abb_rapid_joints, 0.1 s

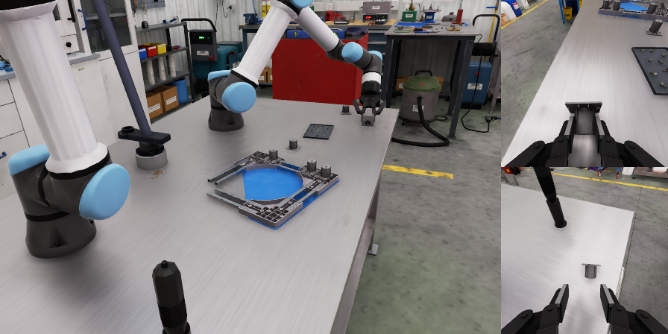R joints -92 7 123 109 55 -121, 322 -798 874, 58 28 -77, 40 -92 -3, 45. L joints -47 36 96 99 57 -140, 607 621 786, 10 -70 -71, -99 -12 -2, 27. Camera 791 -895 1283, -39 81 -43, 91 41 -4
T_ROB_R: MoveAbsJ [-91.6,6.6,123.4,109.1,54.9,-121.3], vmax, fine, tool0;
T_ROB_R: g_MoveTo 45.2;
T_ROB_L: MoveAbsJ [-47.0,35.5,95.8,98.9,57.1,-140.0], vmax, fine, tool0;
T_ROB_L: g_MoveTo 27.3;

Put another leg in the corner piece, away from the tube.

T_ROB_R: MoveAbsJ [-91.7,8.8,123.8,112.5,55.0,-122.1], vmax, fine, tool0;
T_ROB_L: MoveAbsJ [-47.0,35.5,95.9,98.9,57.1,-140.0], vmax, fine, tool0;
T_ROB_L: g_MoveTo 14.2;
